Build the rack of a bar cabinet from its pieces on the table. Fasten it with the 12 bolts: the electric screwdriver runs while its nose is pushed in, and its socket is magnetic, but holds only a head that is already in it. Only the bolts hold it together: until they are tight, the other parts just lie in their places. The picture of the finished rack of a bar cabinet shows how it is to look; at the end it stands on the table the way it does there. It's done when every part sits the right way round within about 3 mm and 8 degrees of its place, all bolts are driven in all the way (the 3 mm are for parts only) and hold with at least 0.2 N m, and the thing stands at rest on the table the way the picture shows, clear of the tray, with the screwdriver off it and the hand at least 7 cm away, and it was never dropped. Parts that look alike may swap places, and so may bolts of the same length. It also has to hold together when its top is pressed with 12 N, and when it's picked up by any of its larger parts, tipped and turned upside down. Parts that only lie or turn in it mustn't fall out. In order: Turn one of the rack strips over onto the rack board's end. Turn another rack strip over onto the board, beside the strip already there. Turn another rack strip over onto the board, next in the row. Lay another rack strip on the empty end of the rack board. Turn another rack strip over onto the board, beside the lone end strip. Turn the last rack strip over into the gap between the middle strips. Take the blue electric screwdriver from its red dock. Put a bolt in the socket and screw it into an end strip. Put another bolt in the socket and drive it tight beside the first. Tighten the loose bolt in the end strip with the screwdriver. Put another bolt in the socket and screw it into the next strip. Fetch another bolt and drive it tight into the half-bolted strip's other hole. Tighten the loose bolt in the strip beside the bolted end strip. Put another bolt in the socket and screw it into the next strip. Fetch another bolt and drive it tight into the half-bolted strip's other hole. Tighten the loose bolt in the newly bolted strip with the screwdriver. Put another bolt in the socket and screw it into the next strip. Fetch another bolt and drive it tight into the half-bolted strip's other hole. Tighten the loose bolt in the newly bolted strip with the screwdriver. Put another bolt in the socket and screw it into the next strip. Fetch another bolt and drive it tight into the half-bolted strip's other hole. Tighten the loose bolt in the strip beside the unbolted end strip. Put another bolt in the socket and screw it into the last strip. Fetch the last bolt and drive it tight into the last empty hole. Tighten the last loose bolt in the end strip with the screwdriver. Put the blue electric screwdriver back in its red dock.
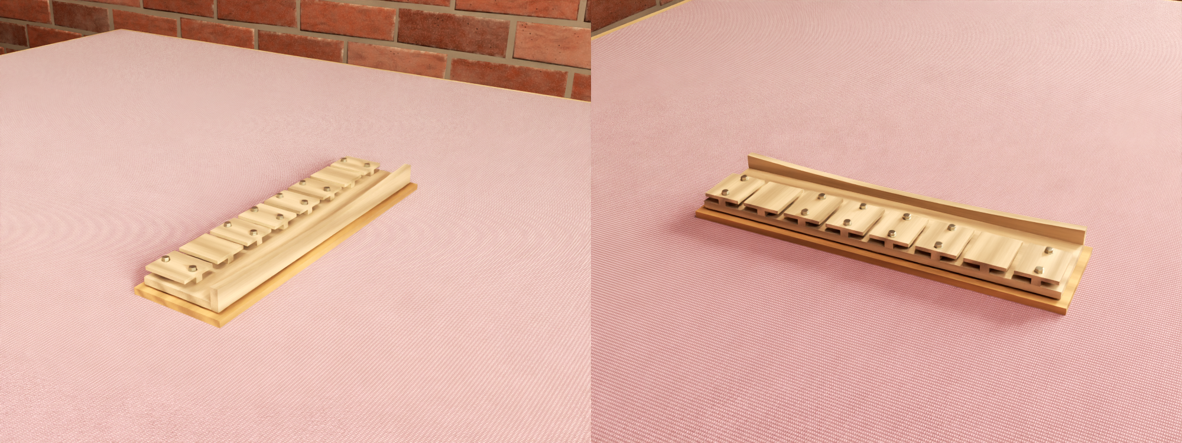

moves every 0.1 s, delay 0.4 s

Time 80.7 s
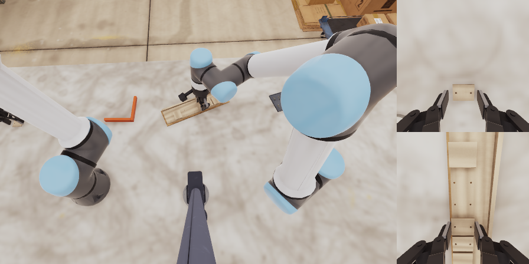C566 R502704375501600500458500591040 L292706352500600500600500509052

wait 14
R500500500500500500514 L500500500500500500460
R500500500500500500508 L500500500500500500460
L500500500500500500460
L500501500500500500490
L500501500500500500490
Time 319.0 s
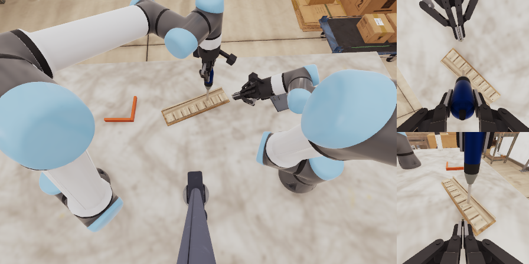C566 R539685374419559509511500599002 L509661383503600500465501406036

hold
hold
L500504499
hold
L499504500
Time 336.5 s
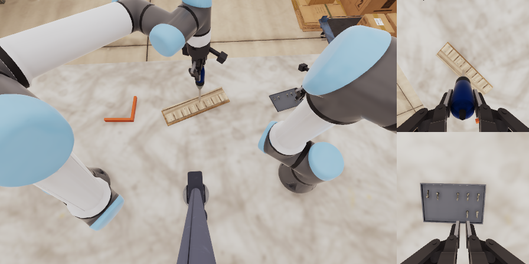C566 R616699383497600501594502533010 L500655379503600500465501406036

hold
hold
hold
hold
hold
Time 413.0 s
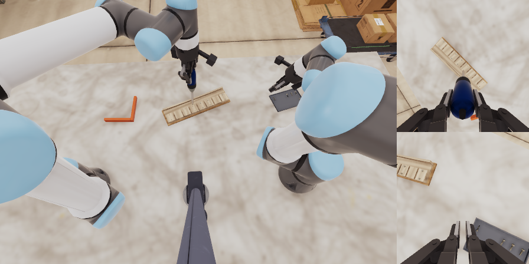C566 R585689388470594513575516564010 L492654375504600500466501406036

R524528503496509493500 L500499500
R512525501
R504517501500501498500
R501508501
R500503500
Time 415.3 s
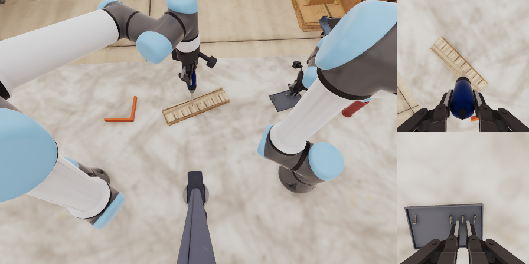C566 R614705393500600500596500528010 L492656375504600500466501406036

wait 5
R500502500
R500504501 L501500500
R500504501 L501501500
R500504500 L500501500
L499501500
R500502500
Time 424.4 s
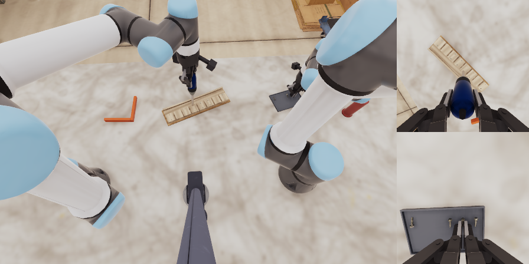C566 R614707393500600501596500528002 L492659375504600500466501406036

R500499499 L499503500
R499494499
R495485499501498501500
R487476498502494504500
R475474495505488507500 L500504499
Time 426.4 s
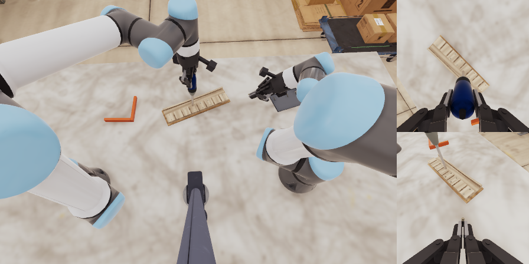C566 R556687377434575507522511597002 L492660375504600500466501406036

R489499498501497504500 L500501500
R496500500
R499500500
hold
hold
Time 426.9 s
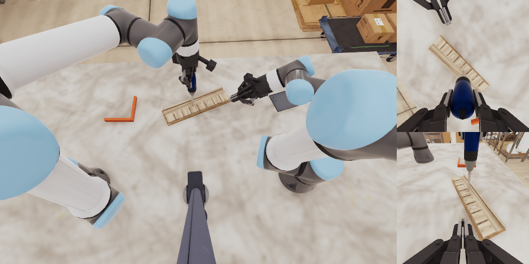C566 R536684371422562495494500600002 L492660375505600500466501406036

hold
hold
hold
hold
hold
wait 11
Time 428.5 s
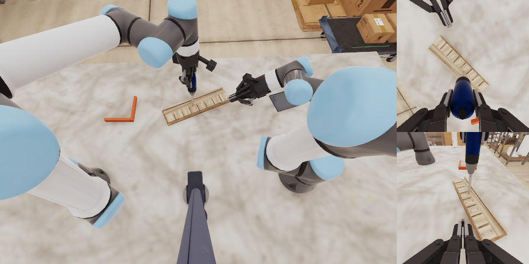C566 R534684371421561495494500600002 L492660375504600500466501406036

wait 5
L497501499500500499500
L493501497501500497500
L489501494503500495500
L486501492503500493500
L484502493503500491500
L484503493504500491500
L484503492504500491500
L484504492504500491500
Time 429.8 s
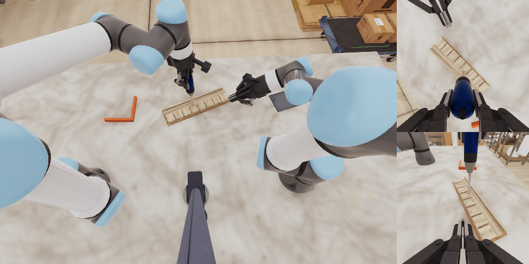C566 R535684371420560495494500600002 L489660373512599504466508406036

L484505493504500491500
L484505494503500491500
L486505495503500492500
L488505495503500494500
L492500496502500497500
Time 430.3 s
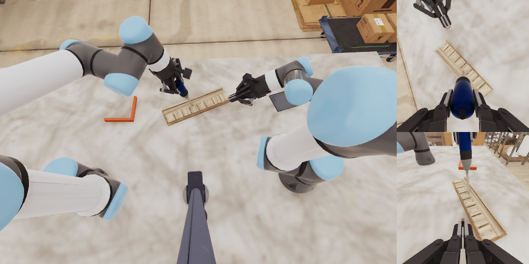C566 R534684371420560495494500600002 L479662369532594513470523408036

L495494498
L501484499499500500500
L508476500498501499500
L519474501497501498500
L530474503496501497500
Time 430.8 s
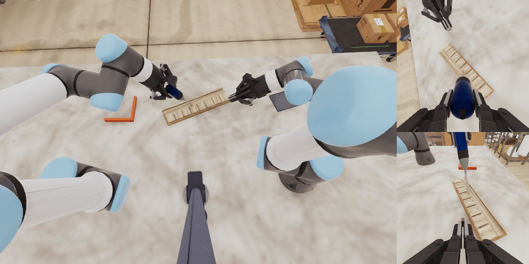C566 R534684371420560495494500600002 L473663366544588518473532409036

L534475504495502496500
L534475505494502495500
L534476505495501495500
L534477504495501495500
L531481502496501496500
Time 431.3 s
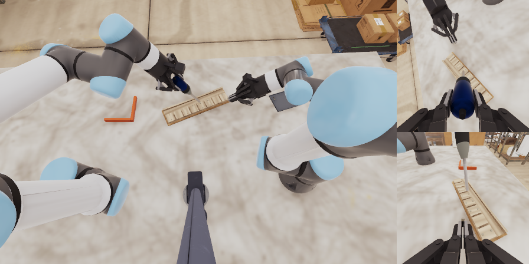C566 R534684371421561495494500600002 L483651367546588512473527408036

L527487502497501497500
L519495502
L511503501
L505504501
L501502500500500499500
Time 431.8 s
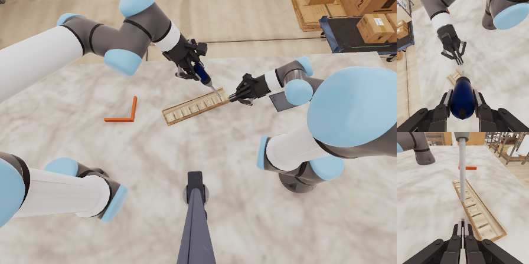C566 R534684371421561495494500600002 L501640369552585503472520406036

hold
hold
hold
hold
hold
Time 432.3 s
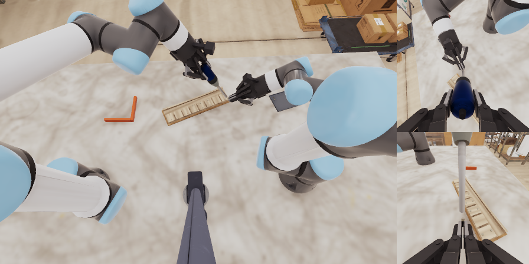C566 R535684371421561495494500600002 L506640369553585502472520406036

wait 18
L501500501
L504503501
L505505501
R500499500 L503504501500500500500
L501502501
L501501500
L501502500
L501503500
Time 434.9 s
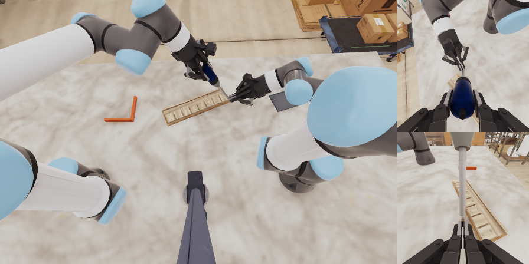C566 R534684371421561495494500600002 L507642369553585502472520406036

R500500500 L502504500
L503505500
L504506501
hold
L501504500
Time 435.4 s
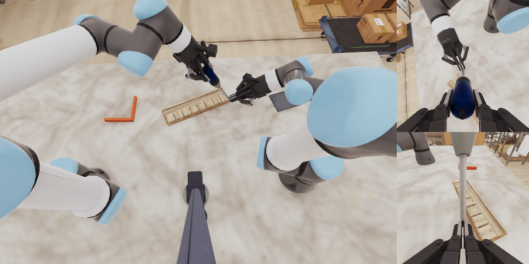C566 R535684371421561495494500600002 L508643370553585502472520406036

hold
L500500500
L499497500
L499496500
L499498500
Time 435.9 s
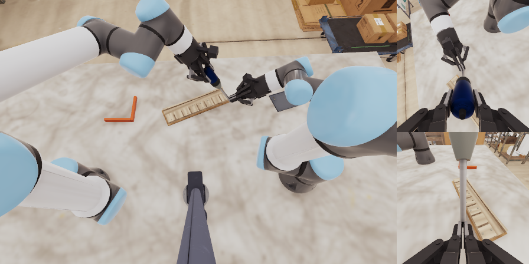C566 R535685371421561495494500600002 L509645370553585502472520406036

hold
hold
hold
hold
hold
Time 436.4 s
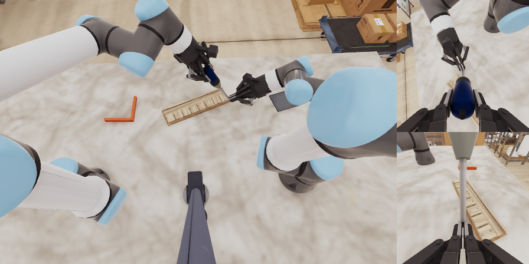C566 R535684371421561495494500600002 L508644370553585502472520406036

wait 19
R500501500500500500504
hold
R500500500
R502498500
R504496500
R507495501 L498500499
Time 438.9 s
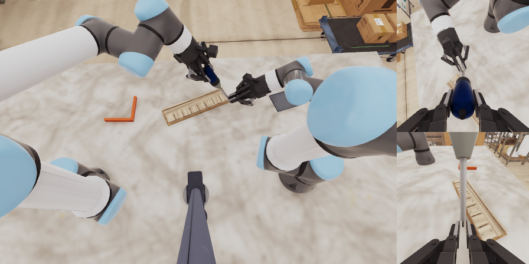C566 R535684371420560495494500600009 L508644370553585502472520406036

R510494501 L495501499
R518495503499502498500 L492501499500500501500
R529498505497506495500 L490501500500500502500
R539501509493514491500 L489501499500500505500
R544505513490520487500 L488500499499500509500
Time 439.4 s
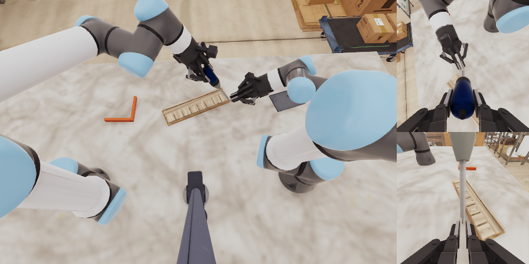C566 R537683371420560495494500600010 L507644369553585502472520406036

R545507514489523485500 L489500498499500512500
R544507514489525484500 L491500499500500513500
R543508513488526483500 L492501499500500514500
R542508512488526483500 L493502498499500515500
R542508511488525483500 L493504499499500515500
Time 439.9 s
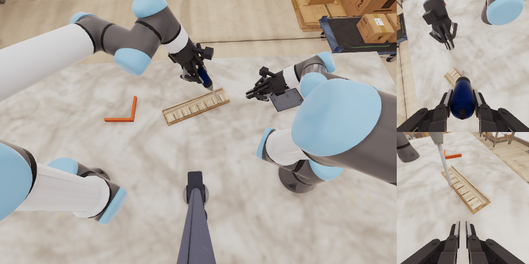C566 R556683376430572505518510598010 L502645369543590501470516406036

R543508511488526483500 L493505500499500514500
R543509512489526482500 L493508500499500512500
R542510512489526482500 L494512500500500510500
R544513513488526483500 L496514499500500506500
R546516513489525484500 L499512499500500503500
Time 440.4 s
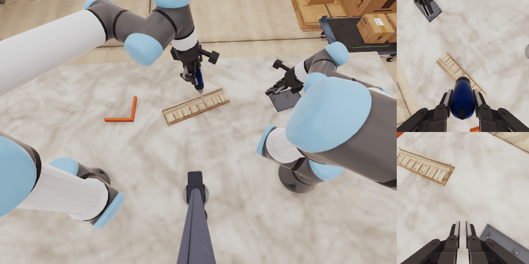C566 R579687383460590513565518574010 L497647368517599500467506406036

R538523511491520486500 L500508500
R524529508494513490500 L500506500
R512526505497507494500
R504519502 L500501500
R501511501 L500499500
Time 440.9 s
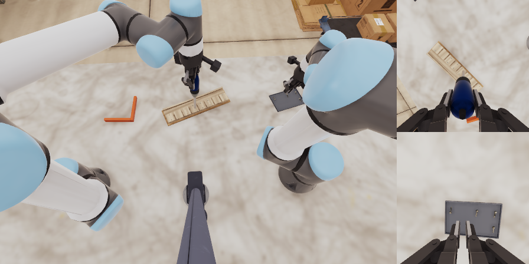C566 R603694389493600504594506533010 L495654368504600500466501406036

hold
hold
hold
hold
hold
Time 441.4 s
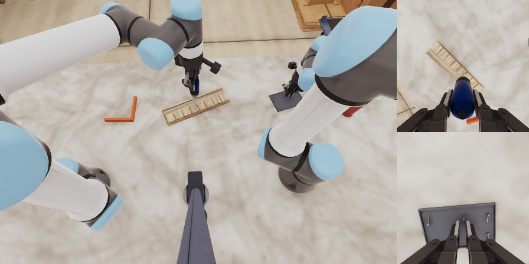C566 R608705391500600500597501524010 L495655368504600500466501406036

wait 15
R500502500 L500500500
R500504499 L500501500
R501505499 L500502500
R501504500 L500502500
R500503500 L500501500
R500501500 L500501500
R501501500
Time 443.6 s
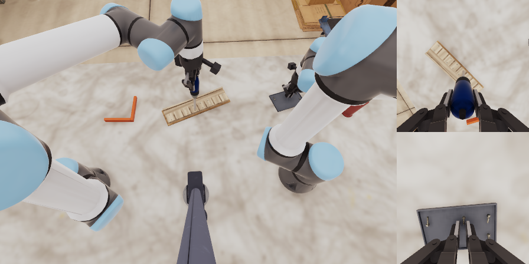C566 R608706391500600500597500524010 L495656368504600500466501406036

R501501500
R500501500
R500502500
hold
hold
